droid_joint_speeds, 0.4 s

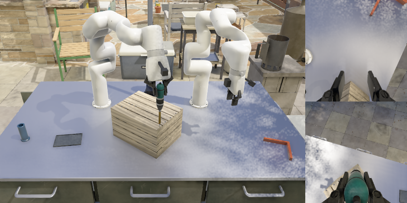R joints 37 11 4 85 -13 61 -153, 561 45 390, 41 12 -90, 29 -96 1, 34. L joints 1 -24 -15 136 -7 67 -91, 401 431 249, 0 0 -100, 98 17 0, 50. Camera 1581 5 976, -85 1 -53, 1 100 0

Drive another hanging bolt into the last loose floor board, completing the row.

[0.00, -0.01, 0.00, 0.03, 0.00, -0.02, 0.01, 1.00, 0.00, 0.00, 0.00, 0.00, 0.00, 0.00, 0.00, 0.43]
